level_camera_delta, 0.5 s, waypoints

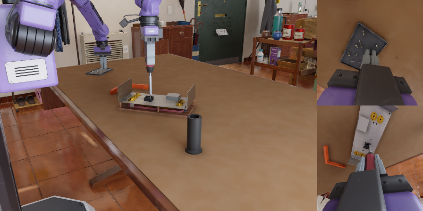R -36 205 1019, -1 100 0, 20 1 -98, 28. L -329 367 1650, 0 100 4, 100 0 3, 7. Base. Camera 1155, -1 35 94, 100 2 0

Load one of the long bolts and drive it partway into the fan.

R498500497500500500472 L500500500500500500502 B500500500
